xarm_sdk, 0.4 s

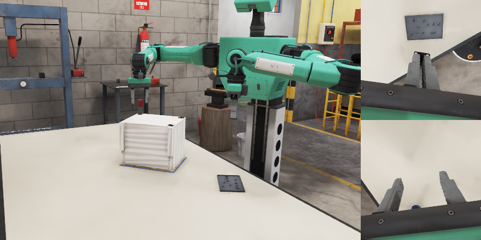R 427 -457 242, 0 0 -100, 87 -49 0, 60. L 540 175 288, 1 0 -100, -91 -42 0, 5. Base. Camera 1601 790 559, -75 -62 -24, -64 77 2
right.set_servo_cartesian([426.9, -456.8, 242.4, 179.8, -0.1, 60.6])
right.set_gripper_position(460)
left.set_servo_cartesian([540.2, 174.6, 287.8, -179.8, -0.3, -65.4])
left.set_gripper_position(42)
base.move(0.0, 0.0, 0.0)

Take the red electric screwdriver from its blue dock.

right.set_servo_cartesian([363.6, -525.4, 241.0, 179.9, -0.2, 35.2])
left.set_servo_cartesian([540.4, 174.8, 287.7, -179.7, -0.2, -65.4])
left.set_gripper_position(4)
base.move(0.0, -0.1, 0.0)
